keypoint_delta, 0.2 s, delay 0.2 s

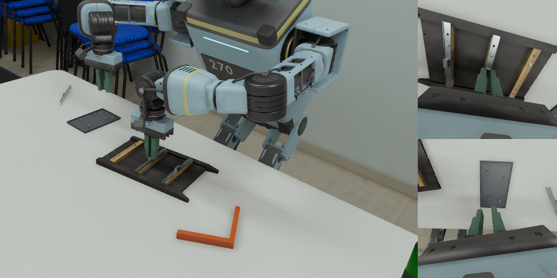R -290 581 1293, 1 100 1, -92 0 40, 19. L -110 662 1040, 0 100 -1, -87 0 49, 7. Base. Camera 1461, 4 50 87, 100 -8 0

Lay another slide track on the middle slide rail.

L499501502504500497496500502 B500500500
